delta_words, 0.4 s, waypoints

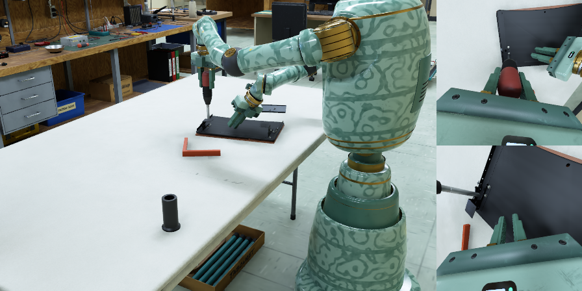R 47 610 1680, -55 81 21, 79 42 45, 16. L -51 460 1712, 1 100 -1, 81 -1 -59, 36. Base. Camera 648, -1 38 92, 100 2 0

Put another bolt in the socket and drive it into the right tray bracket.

R right 10 up 30 away 20 tipnear 3 cw 4 tipright 2 open 7 L right 20 up 40 ccw 1 close 10 B500501500
